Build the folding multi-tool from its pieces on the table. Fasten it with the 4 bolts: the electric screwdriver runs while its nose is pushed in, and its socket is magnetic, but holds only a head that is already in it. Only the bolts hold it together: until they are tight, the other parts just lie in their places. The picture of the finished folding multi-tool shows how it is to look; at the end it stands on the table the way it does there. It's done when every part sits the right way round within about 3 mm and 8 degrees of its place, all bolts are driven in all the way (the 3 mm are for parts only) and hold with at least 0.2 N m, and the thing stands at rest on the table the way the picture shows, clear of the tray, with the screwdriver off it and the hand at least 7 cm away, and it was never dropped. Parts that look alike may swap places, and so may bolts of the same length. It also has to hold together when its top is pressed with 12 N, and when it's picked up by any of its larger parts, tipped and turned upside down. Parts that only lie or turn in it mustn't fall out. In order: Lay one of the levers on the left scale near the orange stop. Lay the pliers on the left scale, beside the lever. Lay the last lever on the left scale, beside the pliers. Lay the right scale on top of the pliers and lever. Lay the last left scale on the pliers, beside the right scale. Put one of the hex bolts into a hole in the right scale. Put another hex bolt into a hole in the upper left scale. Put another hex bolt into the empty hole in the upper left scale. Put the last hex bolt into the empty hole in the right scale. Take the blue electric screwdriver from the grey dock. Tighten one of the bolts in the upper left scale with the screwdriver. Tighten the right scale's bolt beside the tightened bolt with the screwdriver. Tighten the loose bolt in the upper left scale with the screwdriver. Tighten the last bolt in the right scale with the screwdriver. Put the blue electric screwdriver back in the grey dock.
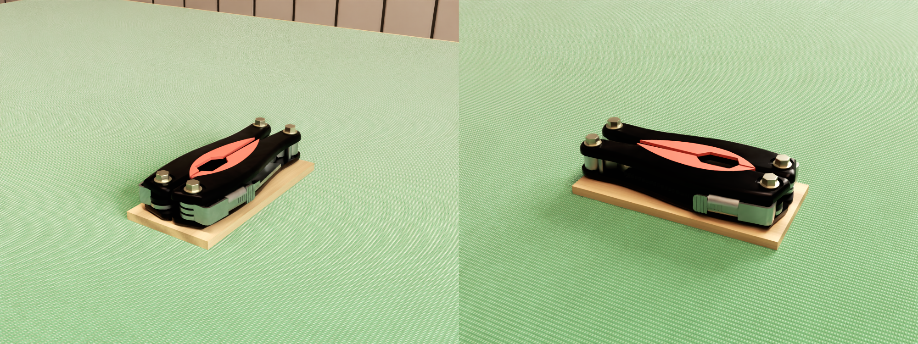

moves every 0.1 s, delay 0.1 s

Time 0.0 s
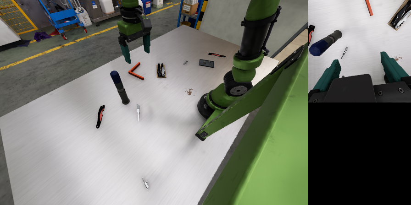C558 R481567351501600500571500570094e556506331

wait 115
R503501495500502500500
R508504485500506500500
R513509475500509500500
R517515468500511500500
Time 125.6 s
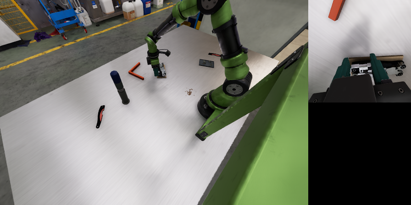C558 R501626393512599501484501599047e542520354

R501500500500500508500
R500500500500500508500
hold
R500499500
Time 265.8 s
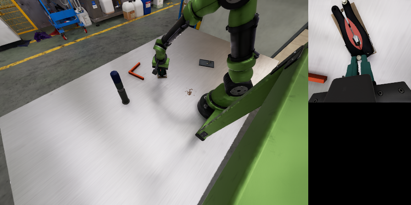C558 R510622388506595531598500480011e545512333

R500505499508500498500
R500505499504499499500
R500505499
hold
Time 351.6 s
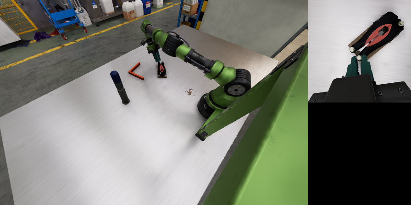C558 R507623421535592480454498411010e518562362

R501501499499500498500
R501501500497500495500
R500502501495500492500
R499502501496500491500
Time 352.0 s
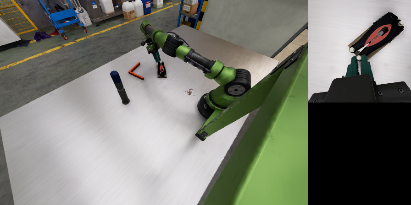C558 R507623421540589478454498411010e520566366

R499502501497501494500
hold
R500501500
hold
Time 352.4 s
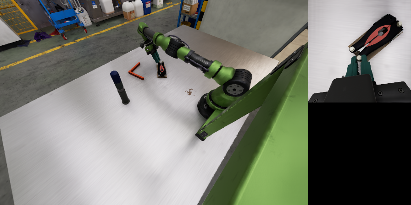C558 R507624421546585474453498412010e523570371

hold
hold
hold
hold
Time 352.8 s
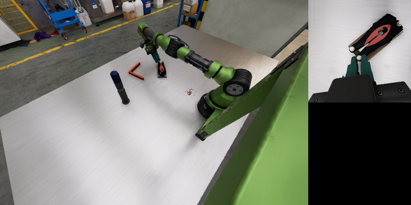C558 R507624421546585474453498412010e523570371

R500501500
R500502500
R500503500
R500503500
hold
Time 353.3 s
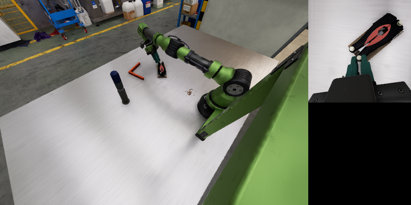C558 R507625421546585474453498412010e523570371

R500501500500499499514
R500501500500499499505
R500501500500500500500
hold
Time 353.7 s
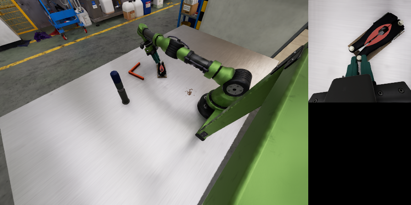C558 R507625421546585474454498411010e523571371

hold
hold
R500499500
R500496500
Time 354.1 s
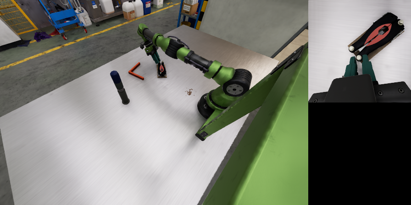C558 R507625421546585474454498411015e523571371

R500493500
R500487500
R501483500
R501487501
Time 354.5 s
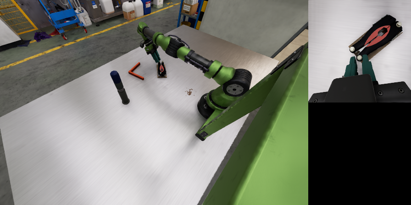C558 R507621421546585474454498411015e524568371

R500496500
hold
hold
R500500500
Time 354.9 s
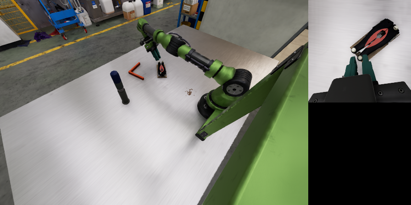C558 R507619421546585474454498411015e524568371

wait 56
R501499500500500500516
R504493501498497501500
R508486501495492502500
R516484501490485502500
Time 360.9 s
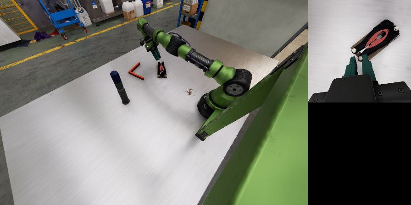C558 R508617421546585474457496410015e524565371

R523485501486480503500
R530487502484477504500
R535488502483475505500
R537491502482475505500
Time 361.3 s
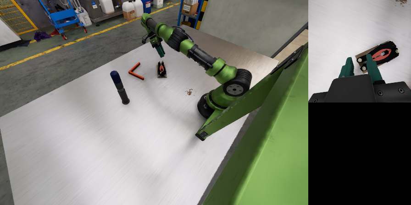C558 R519611422550582471486475404031e525556368

R538494502482476505500e505482496
R539495503482476506500
R540494503481476506500
R541495503481476506500
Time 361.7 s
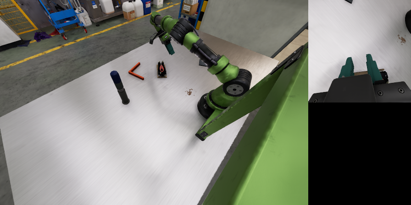C558 R535608423553579469523451416031e528548368

R540497503481476506500
R540497504481477506500
R540497504480477506500
R540498503480477507500
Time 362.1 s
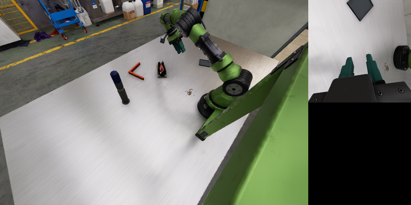C558 R553606424558574466554434447031e535541370

R540500502480478507500
R540501503479478507500
R541501503479478507500
R541502502479479507500
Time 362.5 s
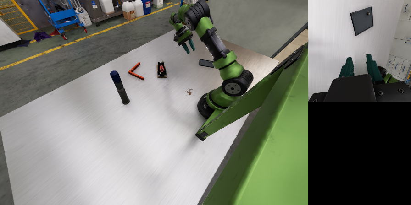C558 R570606426561570464572431490031e542538374

R541503502478479507500
R540504503478480508500
R538505503478480508500
R536505503478480508500
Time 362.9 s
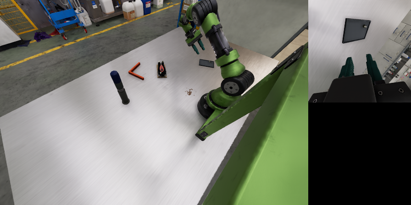C558 R588608427565565461576444533031e550537379

R535506503478480508500
R535507503477481509500
R534508502477481509500
R528510502479483508500
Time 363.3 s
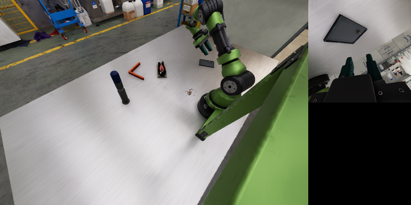C558 R603611428568561459567472569031e557538384

R522511502481485507500
R515512501485488506500
R509510501490492504500
R504507500495496502500
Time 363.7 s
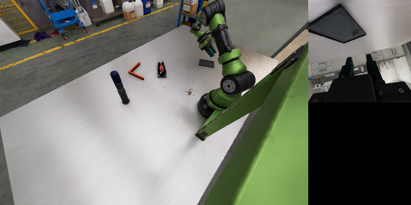C558 R612616428571557458552498585031e560542387

hold
hold
hold
hold
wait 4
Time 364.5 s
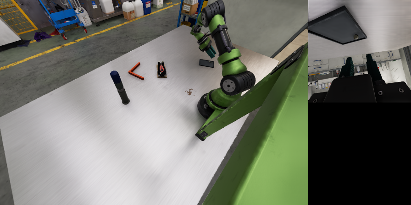C558 R612617428571557458550500586031e561542387

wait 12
R500503500500500500483
R501511501
R501516501
R501517500
R500515500
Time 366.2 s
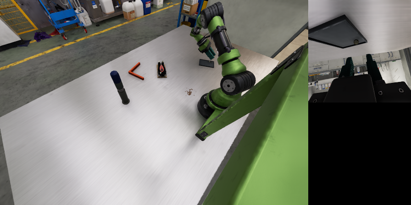C558 R612621429571557458551500586027e561545389

R500514500
R500513500
R500511499
R500508499
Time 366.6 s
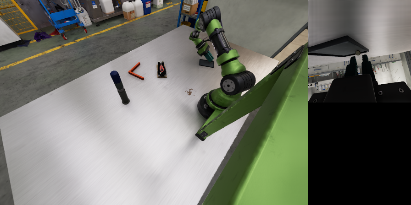C558 R612627429571557458551500586014e561549391

R500506500
R500505500
hold
hold
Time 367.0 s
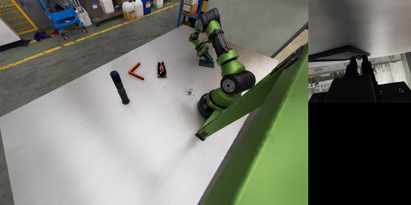C558 R612629428571556458551500586014e561549391

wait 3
R500502501500500501486
hold
R500501501
R500501500500499500500
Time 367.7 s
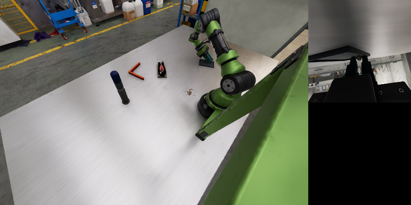C558 R612629428571556458551500586011e561549391

hold
hold
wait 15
R500498500
R500494500
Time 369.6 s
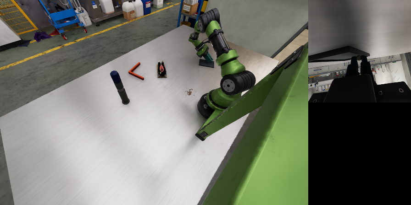C558 R612629428571556458550500586011e561549391

R497486499500500502500
R492480497500499505500
R481477493501498509500
R470477489501497514500
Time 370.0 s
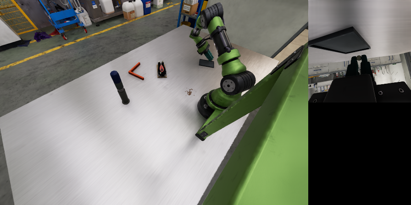C558 R608621427567562460549503587011e561541387

R462481484501496516500
R456486481501496517500
R454489479502496517500
R452491479502496518500
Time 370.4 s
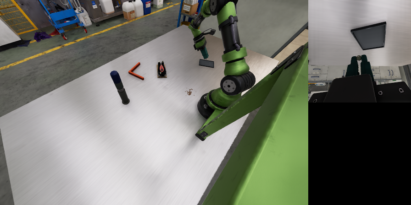C558 R590614419553578466541512590011e562525375

R451494479502495517500
R451495480503495517500
R451497480503495517500
R451498480503494517500
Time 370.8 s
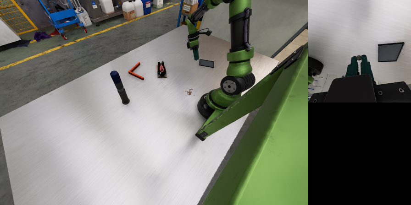C558 R569612411533590473530517594011e564515364

R450499480504494516500
R449499481505494516500
R450501481505494517500
R450503481505494517500
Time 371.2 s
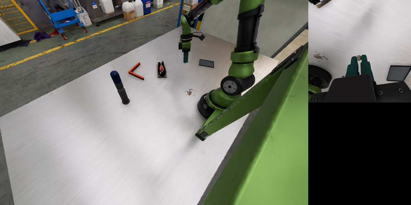C558 R548612402513597482517516597011e566510355

R451505481506493517500
R451507480507493517500
R455509481507493517500
R460511484507494516500
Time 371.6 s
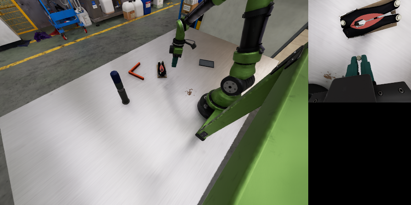C558 R529615395493599490505510599011e566508351

R471513489506495513500
R482514493505496510500
R492510497503497506500
R498504499
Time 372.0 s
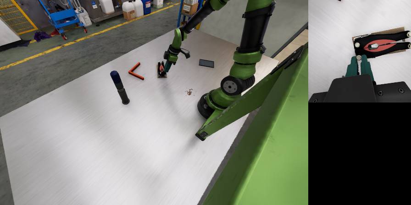C558 R518620390475597497496502600011e567508351

hold
hold
hold
R500500500
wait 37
R500503500500500501500
R500505500500500502500
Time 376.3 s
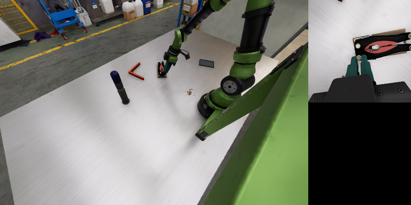C558 R518620390475597497496502600011e567508351

R500505500
R500504501
R499503500
hold
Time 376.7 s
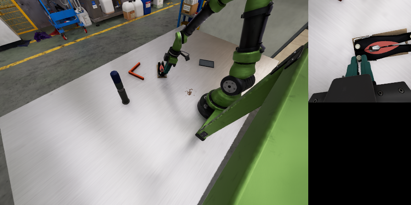C558 R518623390474596497496502600011e566509353

R498501500
R498501501500500501500
R499500500500500503500
R499500500500500505500
